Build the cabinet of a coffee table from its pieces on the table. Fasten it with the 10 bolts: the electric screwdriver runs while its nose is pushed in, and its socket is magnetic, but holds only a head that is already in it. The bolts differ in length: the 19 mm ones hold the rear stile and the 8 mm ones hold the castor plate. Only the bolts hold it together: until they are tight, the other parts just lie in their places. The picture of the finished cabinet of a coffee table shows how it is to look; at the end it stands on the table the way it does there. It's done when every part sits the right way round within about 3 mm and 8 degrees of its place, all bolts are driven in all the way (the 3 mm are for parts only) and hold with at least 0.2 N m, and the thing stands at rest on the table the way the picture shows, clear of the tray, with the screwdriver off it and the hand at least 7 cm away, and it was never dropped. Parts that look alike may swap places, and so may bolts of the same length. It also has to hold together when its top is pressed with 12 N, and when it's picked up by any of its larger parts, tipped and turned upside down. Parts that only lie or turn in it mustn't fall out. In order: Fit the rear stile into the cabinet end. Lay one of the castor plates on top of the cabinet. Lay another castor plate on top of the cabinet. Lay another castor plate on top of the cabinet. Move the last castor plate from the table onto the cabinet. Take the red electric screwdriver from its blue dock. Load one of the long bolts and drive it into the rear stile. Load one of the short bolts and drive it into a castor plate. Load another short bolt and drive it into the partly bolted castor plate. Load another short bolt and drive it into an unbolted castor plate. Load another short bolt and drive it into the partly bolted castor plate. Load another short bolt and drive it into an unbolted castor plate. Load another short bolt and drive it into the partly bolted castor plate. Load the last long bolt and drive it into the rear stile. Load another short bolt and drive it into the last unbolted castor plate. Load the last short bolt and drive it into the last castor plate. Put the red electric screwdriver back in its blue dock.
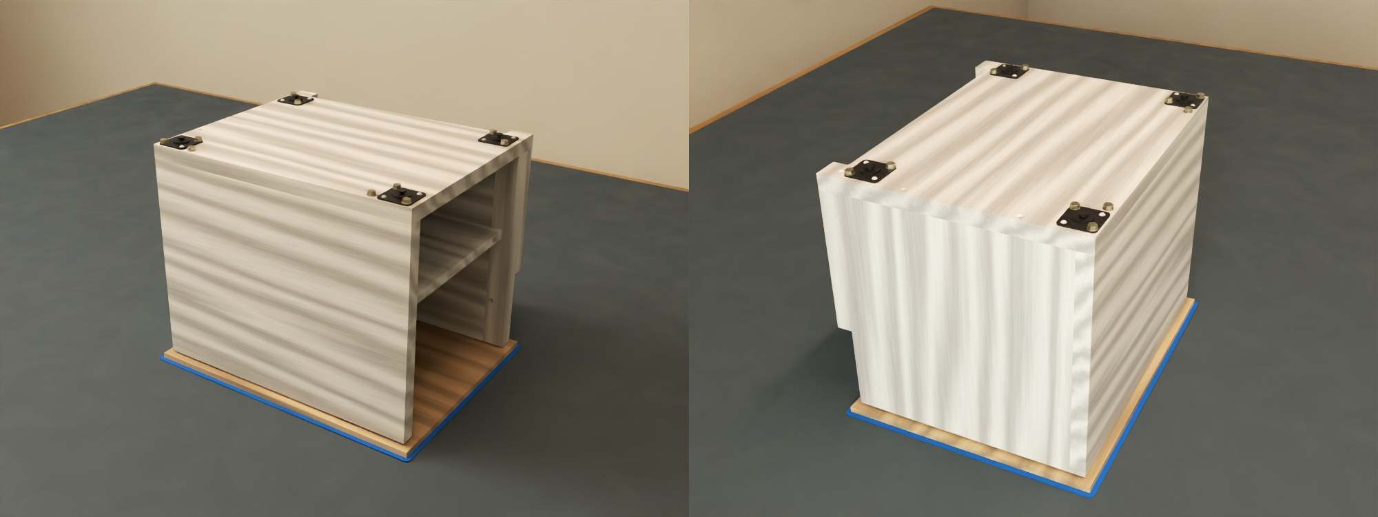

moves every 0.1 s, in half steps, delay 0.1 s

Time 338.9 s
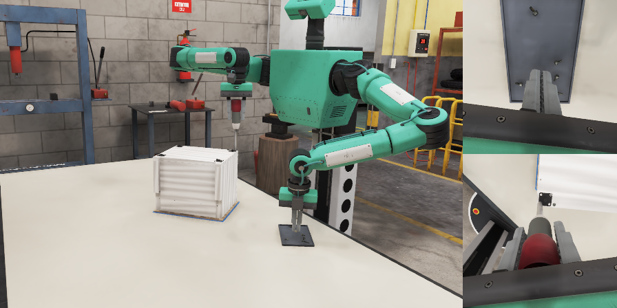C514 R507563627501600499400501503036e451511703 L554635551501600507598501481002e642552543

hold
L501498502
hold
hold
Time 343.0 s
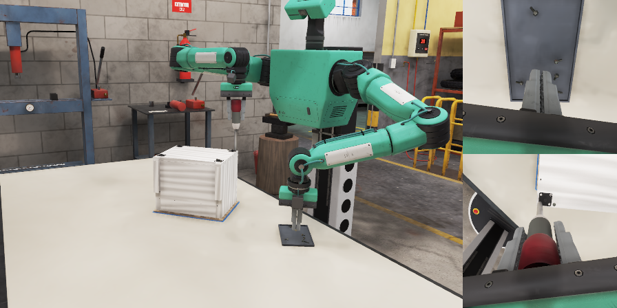C514 R507563627501600499400501503036e451511703 L554635551501600507598501481002e642552543

hold
hold
hold
hold
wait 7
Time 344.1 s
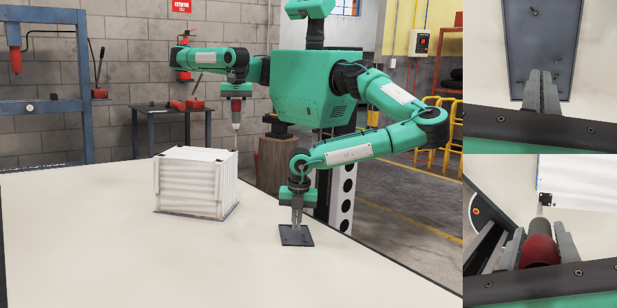C514 R507563627501600499400501503036e451511703 L554635551501600507598501481002e642552543

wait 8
R499502504 L499490502502494499500
R499498504 L497480505504488499500
R499488504 L495464506508474500500
R499478504 L494446508512460498500
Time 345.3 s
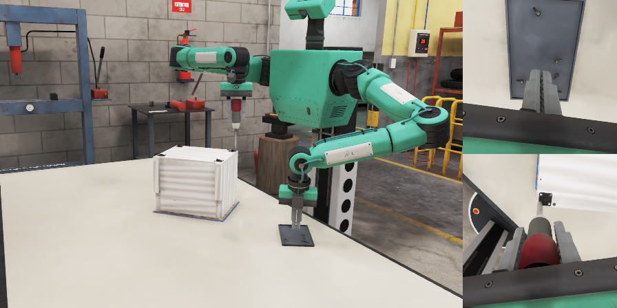C514 R507563627501600499400501503036e451511703 L553633551501600508599501485002e642551543

R501468502501492502500 L490426509518444497500e505476496
R506462498501480502500 L488410514523430493500
R511466495500466500500 L484406517526422490500
R515474489500450500500 L484412524529418487500
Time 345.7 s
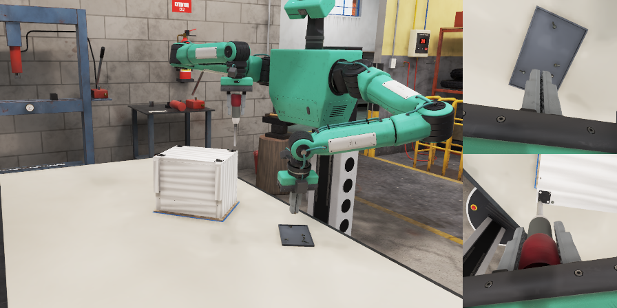C514 R507557627500600500400500496036e452508702 L551618553497598520597498525002e644546542

R518482484500432500500 L481428533530420482500
R521488481500418500500 L477444541533422479500
R523490480499410498500 L472460551534422475500e484500495
R523492480499408498500 L468472560535422472500
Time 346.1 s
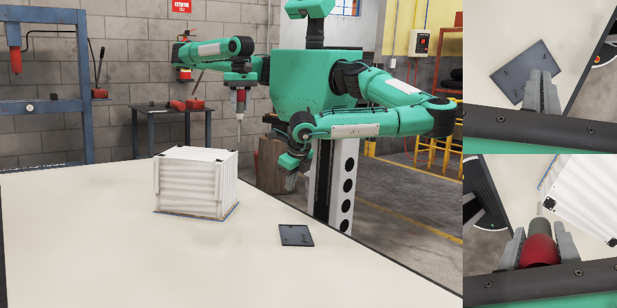C514 R511553623500600501413501450036e454508696 L547603559491592538565477572002e645544542

R523494480499410498500 L465480565536424468500
R523494480498414501500 L465486565538428466500
R523502485498424501500 L466488567538430461500
R517508488500442500500 L467490569540434459500
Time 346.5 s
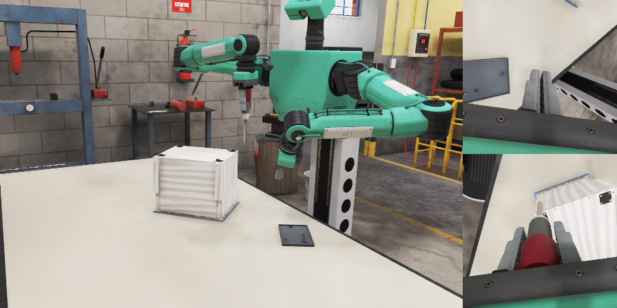C514 R516553618501600500469501405036e458512688 L538598573484581557503443582002e639547541

R510514493500460500500 L467494571540436454500
R504516499500476500500 L469498568542438452500e473514500
R502514501500488500500 L470500566543440449500
R501510504 L472502567542444447500
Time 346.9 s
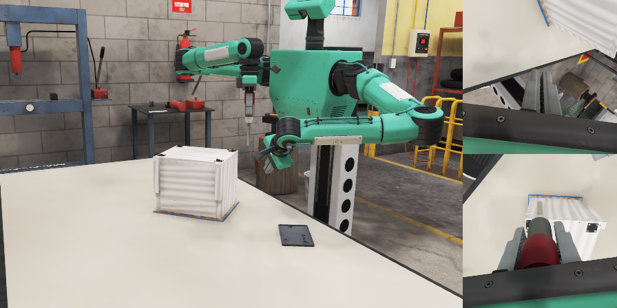C514 R518556616501600501496501400036e458514686 L531597587479567571447431550002e634550541

R501506504 L474504571544448445500
L475498575545452442500
L476492572546456440500
L477488568545460440500e473516502
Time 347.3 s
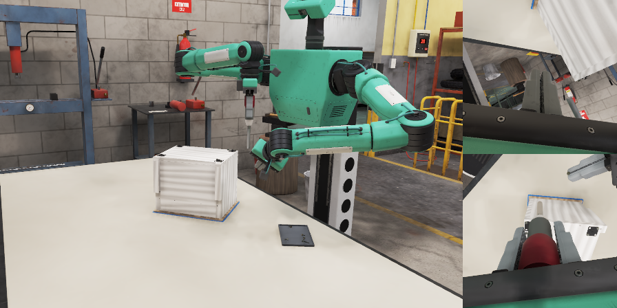C514 R518558616501600501496501400036e458515686 L525598602475551582412453502002e629556542

L481486560540466446500
L484482549533474457500
L486484538524482468500
R501496502500498500500 L491488526516488478500
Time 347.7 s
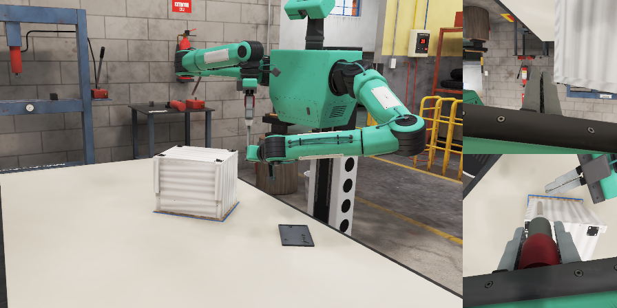C514 R518558616501600501496501400036e458515686 L521595613471536589404491473002e625558542

L496494514509494489500
L500498506
R501498504
hold
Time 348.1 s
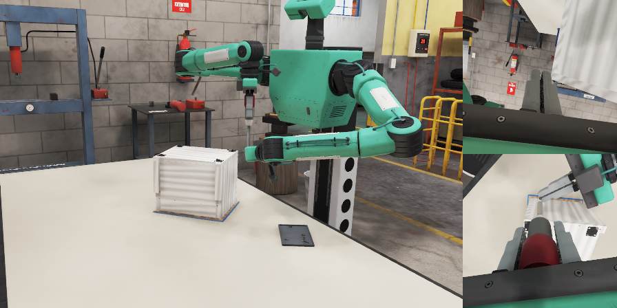C514 R518558616501600501497501400036e458515686 L520594615471533590405500469002e624558542

hold
R501496504
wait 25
R501498504
R504506501
R510514497
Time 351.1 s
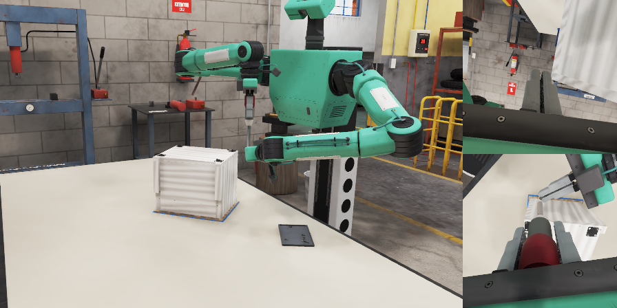C514 R518558616501600501497501400036e458516686 L520594615471533590405500469002e624558542

R508514500
R505510503 L501496502
R501506504
R499504502498504499500
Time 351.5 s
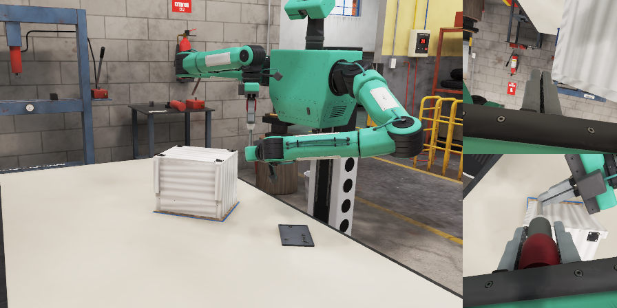C514 R520561615501600501497501400036e459517685 L520594615471533590405500469002e624558542

R499502502498522501500
R501502502500542500500
R502502501501556502500
R501502502498564501500
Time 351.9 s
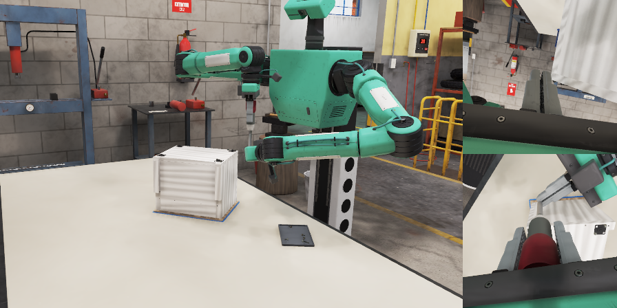C514 R519562615501600501476501403036e459517685 L520594615471534589405500469002e624558542

R501500504498566501500
R501500504498566501500e501488502
R501500502500566500500 L501496504
R501500502500566500500
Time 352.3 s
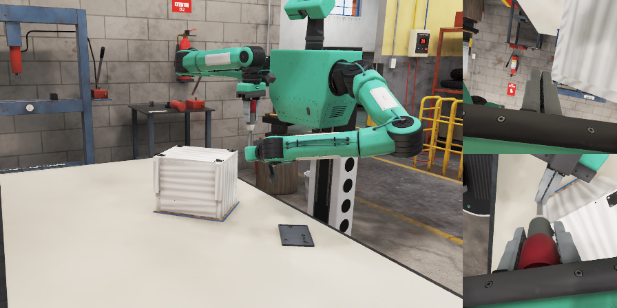C514 R519562615500600501434501425036e459515685 L520594615471534589405500469002e624558542

R501500502498566501500
R499498504499566502500
R499498504501564502500
R499498502501560502500
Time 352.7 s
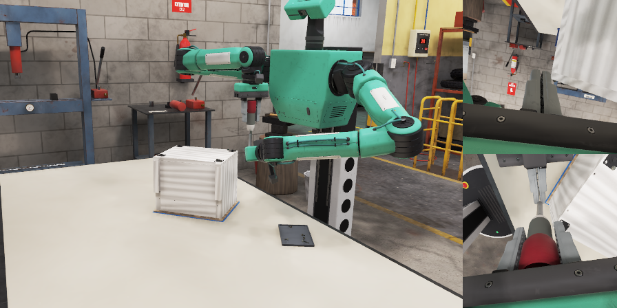C514 R519562615501600501404501471036e459513686 L520594615471533589405500469001e624558542

R499500502501532502500
R499500502499496502500
R499500504498486501500
hold
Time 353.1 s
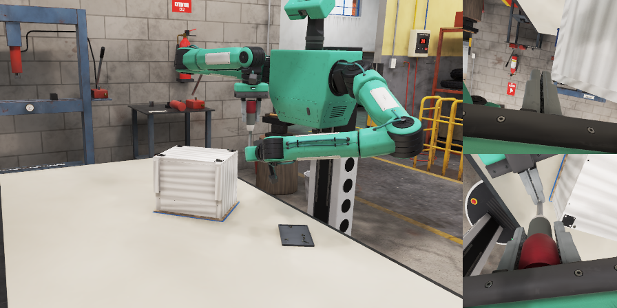C514 R519562615501600501402501480036e459513685 L520594615470534589405500469002e624558542

hold
hold
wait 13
L501496504500500500514
L501496504500500500508
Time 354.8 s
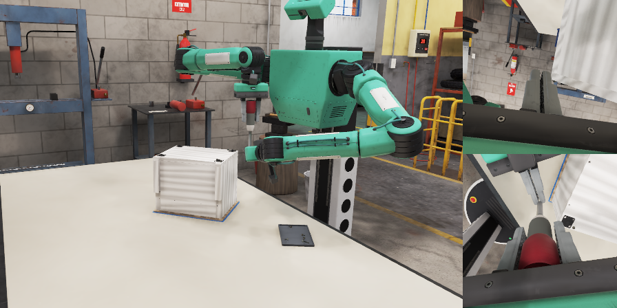C514 R519562615501600501402501479036e459513686 L520594615470534589405500469002e624558542

hold
hold
R501496502 L501498502
R501492502 L501498498
R499486502 L504498493501500502500
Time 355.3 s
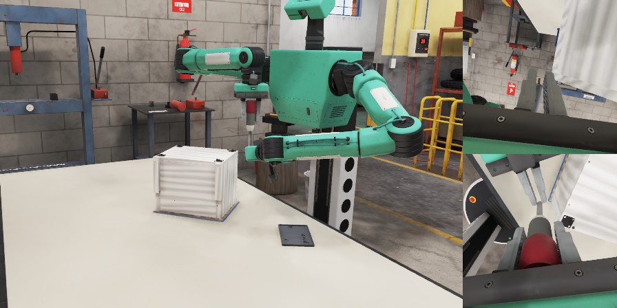C514 R519562615501600501402501479036e459513686 L520594615471534589405500469010e624558542

R490476507 L509502481495500506500
R479470515 L513508469489502512500
R463468524 L516514455479506521500e520484496
R449468530 L517522447470510530500
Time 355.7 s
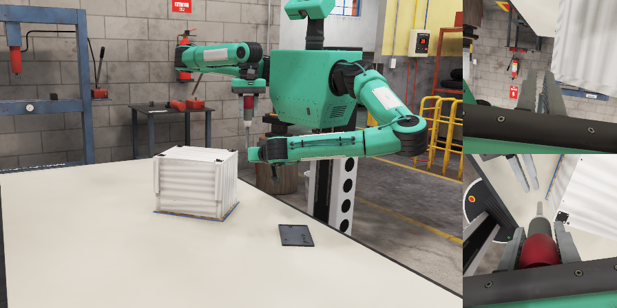C514 R515557617501600501402501479036e457510690 L522596608469538587405489471010e629556542

R441476533 L517530440460516539500
R443490532498500501500 L521536437451520544500
R456502526 L522538435446524548500
R472506519 L522538435443528547500
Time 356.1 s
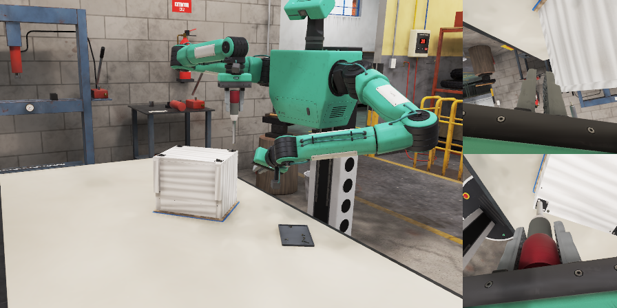C514 R503555623501600499402501479036e452511701 L526603594465556575412453494010e636553542

R486506510 L523540432443532545500e527480500
R495506504 L523540432441534541500
L523538430440536537500
L522538435439540533500
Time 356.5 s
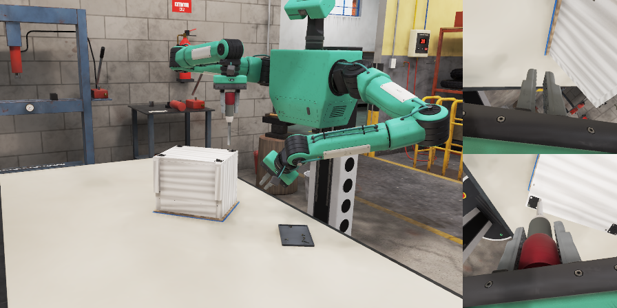C514 R501557624500600500402500479036e451512702 L531612579462574556434436540010e643549542

L524538434440542531500
L526538434441544526500
L527538431439546521500
L525538430438550517500
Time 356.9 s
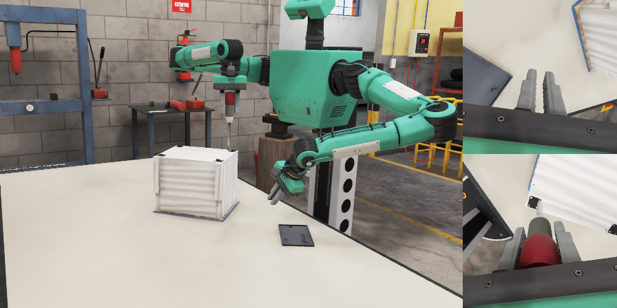C514 R501557624501600500402500479036e451512702 L536620566461585536462450577010e647547543

L521536433443548513500
L521536437446546508500
L518536449454538506500e500496500
L515536460463530503500
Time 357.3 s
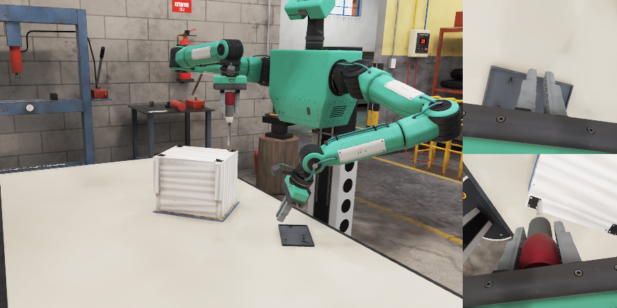C514 R501557624501600500402500479036e451511702 L541629550462592511500488599010e650546544

L511532474475520501500
L509528487487512500500
L503516495494504500500
L500510500
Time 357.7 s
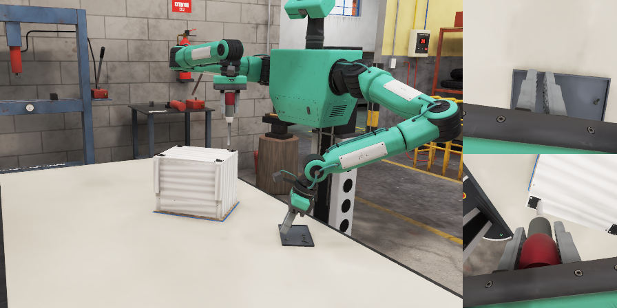C514 R501557624501600500402500479036e451511702 L543635546463593503511501599010e649547544

hold
hold
hold
hold
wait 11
